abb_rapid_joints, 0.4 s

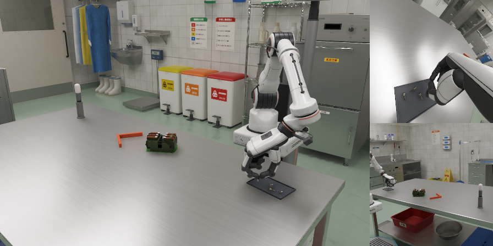R joints -39 30 92 -64 82 85, 591 261 33, -6 -6 -100, 61 -79 1, 0, tips 24 54 155, 26 78 157, 9 62 101, -14 58 90, -30 56 82. Torso joints 367. Base. Camera 1534 720 598, -72 -62 -33, -65 76 -1
MoveAbsJ [-39.3,30.3,92.2,-64.0,82.4,85.4], vmax, fine, tool0;
g_MoveTo 0.0;
Set_thumb [23.9,54.4,154.8];
Set_index [26.0,78.0,156.8];
Set_middle [9.0,61.5,101.3];
Set_ring [-13.9,58.0,90.2];
Set_little [-30.0,55.6,82.0];
Set_torso [366.8];
Set_base [0.0,0.0,0.0];

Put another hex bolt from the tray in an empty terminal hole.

MoveAbsJ [-39.2,30.1,91.8,-64.1,83.3,84.9], vmax, fine, tool0;
Set_thumb [25.0,56.4,153.8];
Set_index [26.0,76.8,156.2];
Set_middle [9.0,61.9,100.9];
Set_little [-30.0,55.6,81.0];
Set_base [0.0,-0.1,0.0];
